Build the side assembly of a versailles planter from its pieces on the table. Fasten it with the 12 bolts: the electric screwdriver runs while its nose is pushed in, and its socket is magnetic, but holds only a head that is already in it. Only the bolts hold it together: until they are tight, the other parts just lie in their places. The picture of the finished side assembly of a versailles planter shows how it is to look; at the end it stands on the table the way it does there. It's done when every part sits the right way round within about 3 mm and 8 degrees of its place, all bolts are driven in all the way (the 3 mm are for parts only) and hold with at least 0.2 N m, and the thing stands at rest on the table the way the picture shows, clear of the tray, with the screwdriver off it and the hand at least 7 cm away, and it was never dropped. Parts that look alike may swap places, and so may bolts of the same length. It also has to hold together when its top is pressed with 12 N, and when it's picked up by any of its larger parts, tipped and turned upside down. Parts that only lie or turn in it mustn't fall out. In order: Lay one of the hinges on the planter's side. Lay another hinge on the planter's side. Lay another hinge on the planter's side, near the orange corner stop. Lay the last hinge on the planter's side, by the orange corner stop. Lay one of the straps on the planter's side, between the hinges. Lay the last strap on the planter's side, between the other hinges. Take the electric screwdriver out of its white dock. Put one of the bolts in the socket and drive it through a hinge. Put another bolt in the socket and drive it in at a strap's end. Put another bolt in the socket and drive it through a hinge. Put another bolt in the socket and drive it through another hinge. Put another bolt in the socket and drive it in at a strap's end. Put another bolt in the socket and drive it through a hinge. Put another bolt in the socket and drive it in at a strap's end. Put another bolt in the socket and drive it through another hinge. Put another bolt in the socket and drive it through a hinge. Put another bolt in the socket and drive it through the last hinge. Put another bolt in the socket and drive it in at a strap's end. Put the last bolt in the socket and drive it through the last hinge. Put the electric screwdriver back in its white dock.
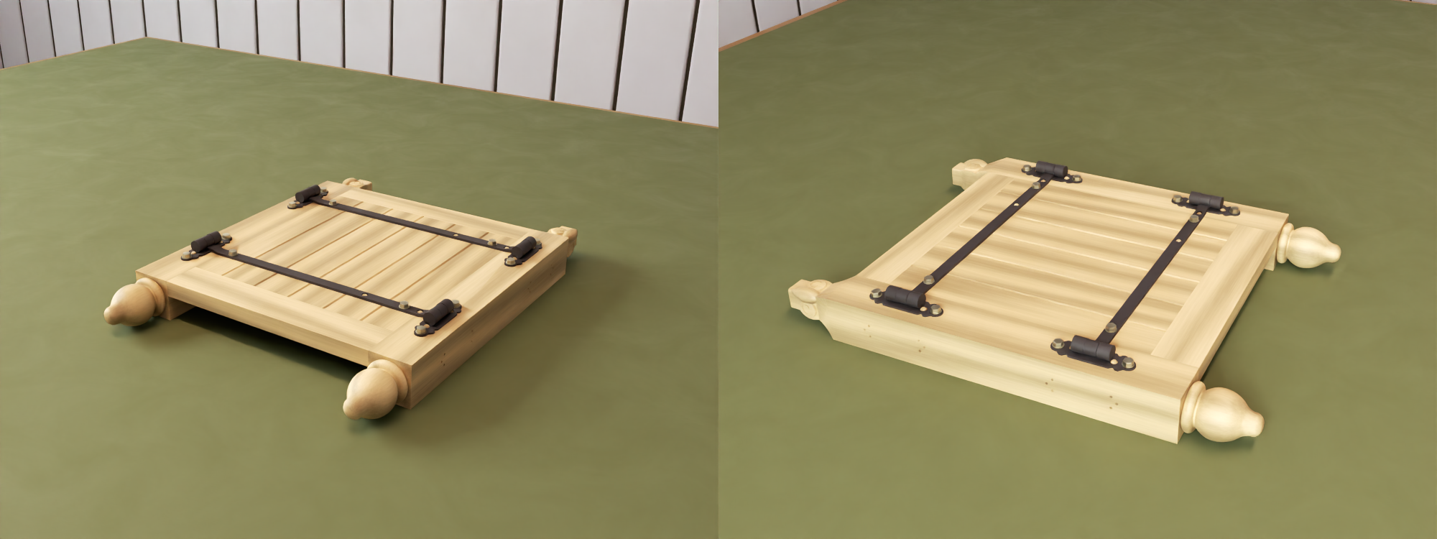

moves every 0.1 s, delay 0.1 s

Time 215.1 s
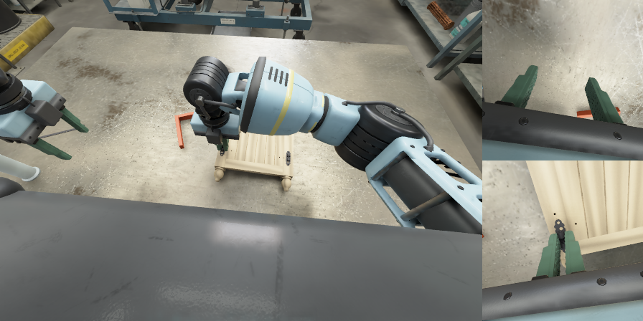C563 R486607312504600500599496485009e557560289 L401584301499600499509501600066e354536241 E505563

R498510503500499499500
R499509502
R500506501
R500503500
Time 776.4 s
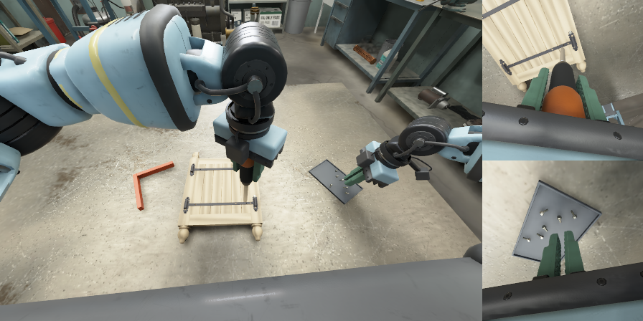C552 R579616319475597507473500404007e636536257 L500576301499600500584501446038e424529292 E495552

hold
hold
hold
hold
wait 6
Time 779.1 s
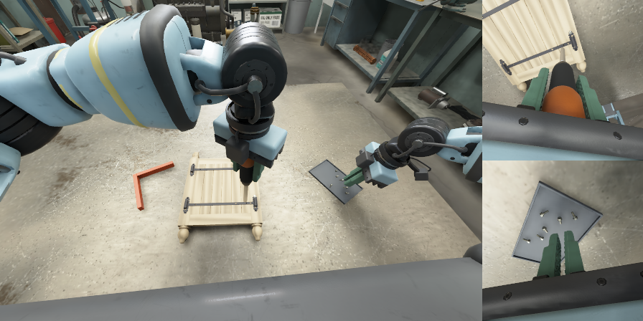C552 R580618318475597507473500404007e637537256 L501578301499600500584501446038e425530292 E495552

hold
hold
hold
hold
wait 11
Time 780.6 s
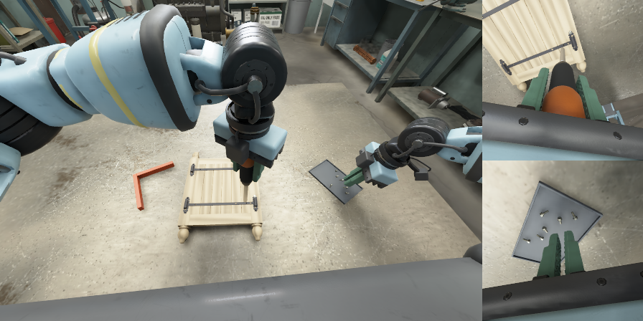C552 R580618318475597507473500404007e637537256 L501578301499600500584501446038e424530292 E495552

hold
hold
hold
hold
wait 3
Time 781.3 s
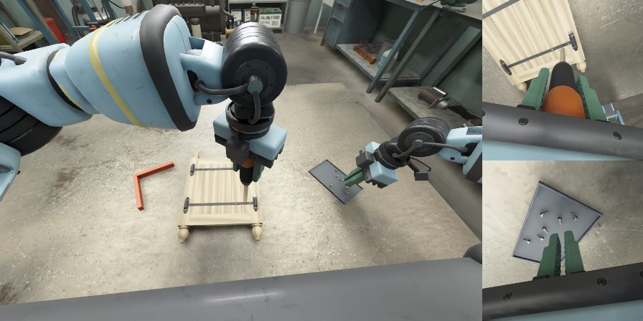C552 R580618318475597507473500404007e637537256 L501578301499600500584501446038e425530292 E495552

hold
hold
hold
hold
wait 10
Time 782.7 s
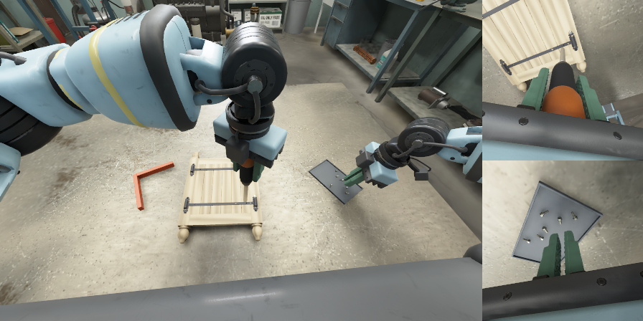C552 R580618318475597507473500404007e637537256 L501578301499600500584501446038e424530292 E495552

hold
hold
hold
hold
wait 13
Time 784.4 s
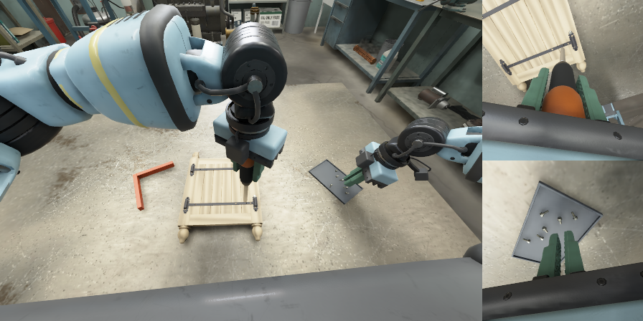C552 R580618318475597507473500404007e637537256 L501578301499600500584501446038e424530292 E495552

hold
hold
hold
hold
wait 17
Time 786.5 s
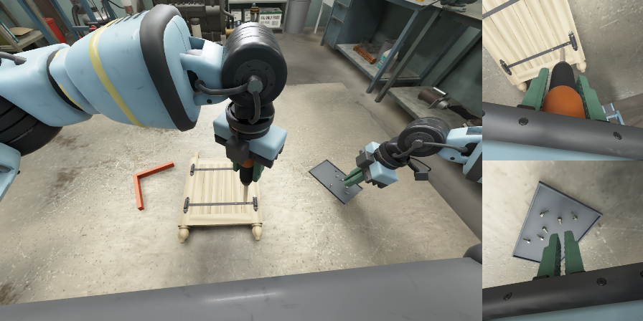C552 R580618318475597507473500404007e637537256 L501578301499600500584501446038e424530292 E495552

hold
hold
hold
hold
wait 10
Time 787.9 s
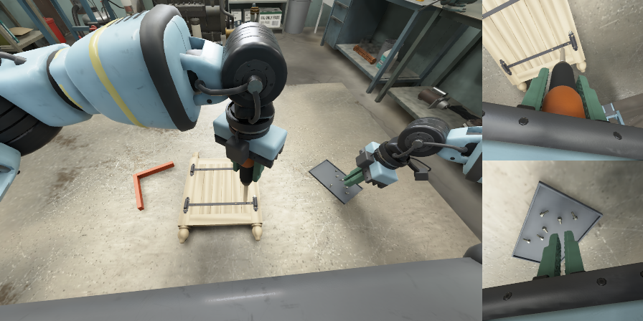C552 R580618318475597507473500404007e637537256 L501578301499600500584501446038e424530292 E495552

hold
hold
hold
hold
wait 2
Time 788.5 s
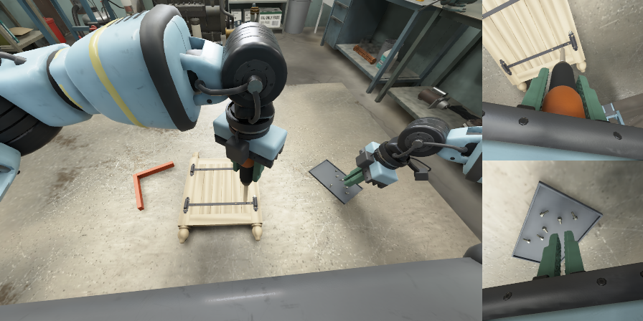C552 R580618318475597507473500404007e637537256 L501578301499600500584501446038e425530292 E495552

R500502500500501500500 L501501501
R500506500500502500500 L502504502
R500510500500502500500e500507501 L502506502
R499514500500503500500 L502507502
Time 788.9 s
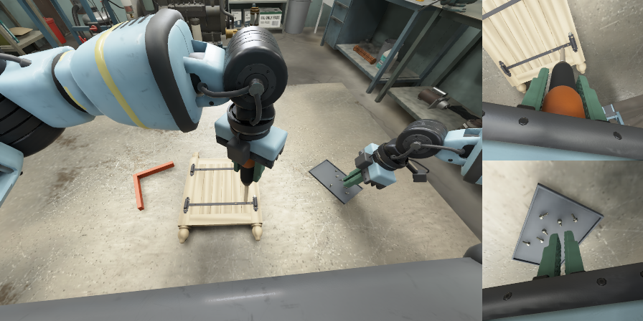C552 R580619318475597507471500404007e637537256 L501579301499600500584501446038e425531293 E495552

R499513500500503500500 L502505501
R500509501 L501502501
R500506500 L500502500
R500503500 L500502500
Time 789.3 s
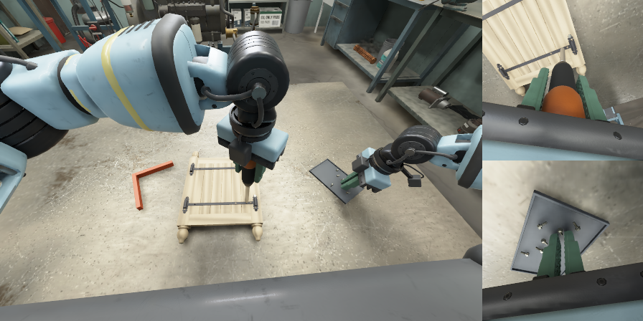C552 R579622319476597508469500405007e636537258 L501579302499600500584501446038e425530292 E495552

R500502500
hold
hold
hold
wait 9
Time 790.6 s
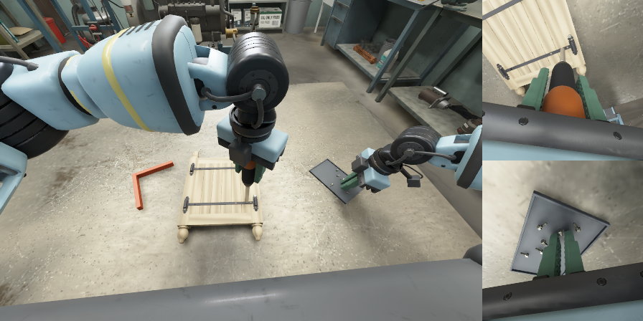C552 R579622319476597508469500405007e636537258 L501579302499600501584501446038e425531293 E495552

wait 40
L500501499
hold
L500501499
hold
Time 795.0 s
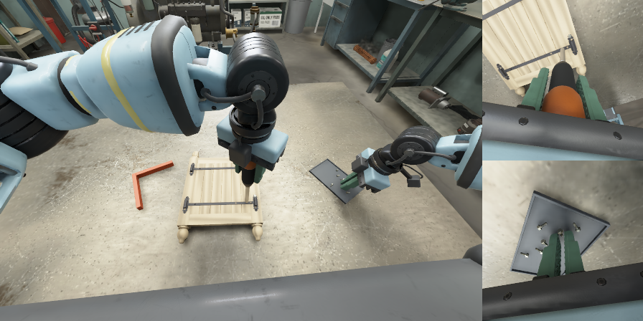C552 R579622319476597508469500405007e636537258 L501579301499600501584501446038e425531292 E495552

L500501499
L500502498
hold
hold
hold
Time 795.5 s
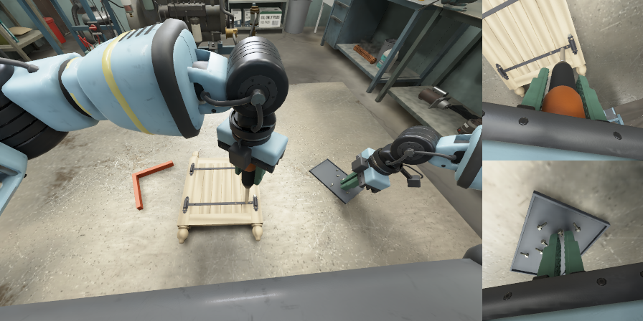C552 R579622319476597508469500405007e636537258 L501580301499600501584501446038e425531292 E495552

hold
hold
L500499501
hold
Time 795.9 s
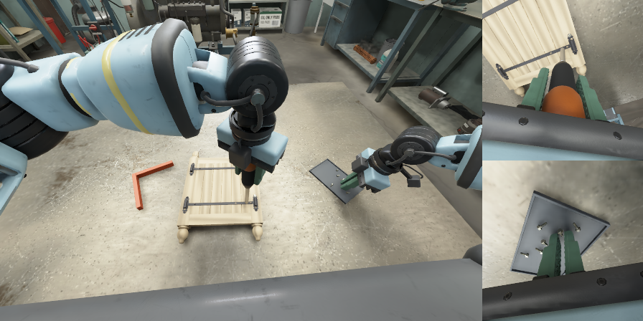C552 R579622319476597508469500405007e636537258 L501580301499600501584501446038e425531292 E495552

L500500501
L500499501
hold
hold
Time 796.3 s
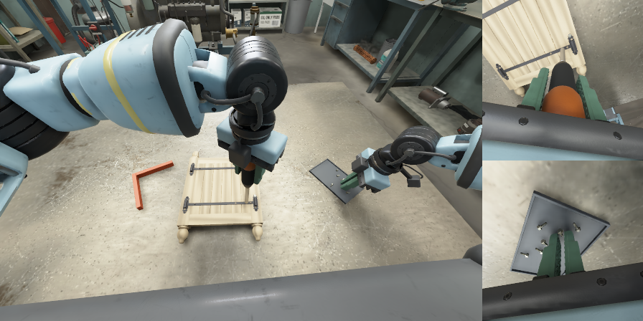C552 R579622319476597508469500405007e636537258 L501580301499600500584501446038e425531292 E495552

hold
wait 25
R500502500500500500503
R500502500500500500503
R500502499500500500490
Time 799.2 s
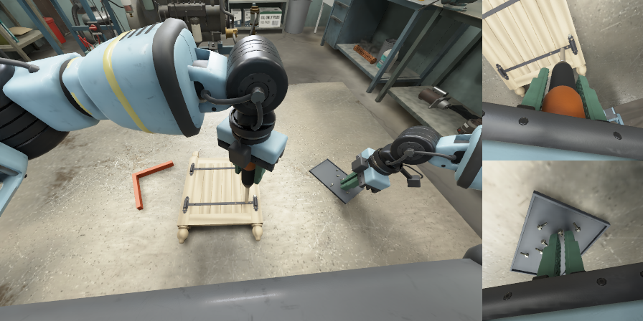C552 R579622319476597508469500405010e636537258 L501580301499600500584501446038e425531292 E495552

hold
hold
hold
hold
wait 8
